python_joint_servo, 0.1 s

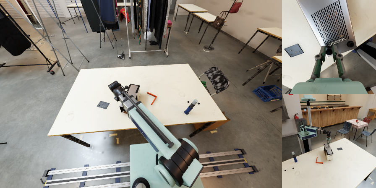R joints -34 91 48 34 -8 -89 -105, 522 284 947, 11 -10 -99, -65 -76 0, 20. Torso joints 674. Base. Camera 30 163 1658, 62 -5 -78, -9 -100 0
arm.servo_j([-0.601, 1.587, 0.048, 0.034, -0.145, -1.557, -1.838])
arm.gripper.move(0.020)
torso.move(0.674)
base.move(0.000, 0.000, 0.000)

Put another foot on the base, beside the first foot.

arm.servo_j([-0.732, 1.561, 0.041, 0.027, -0.453, -1.506, -1.698])
arm.gripper.move(0.014)
